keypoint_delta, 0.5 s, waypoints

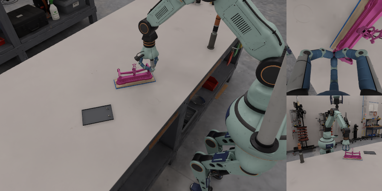R 33 753 904, 4 100 -8, -28 9 96, 5, tips 0 -11 131, 10 5 131, -9 4 131. Base. Camera 836, 0 73 69, 100 1 0

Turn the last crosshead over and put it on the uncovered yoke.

R500500500498501505501500496t500500500i497500498m502500499 B500500500
